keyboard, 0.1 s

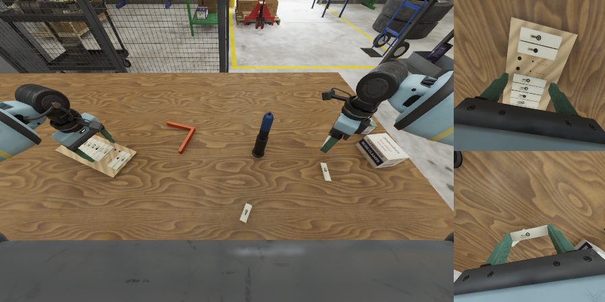R 345 397 319, 0 100 0, 64 0 77, 72. L -458 446 321, 0 100 0, -40 0 -92, 82. Base. Head 0 55. Camera 1249, 0 82 57, 100 0 0

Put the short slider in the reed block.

R> x4 L> d19 r6 s7 z3
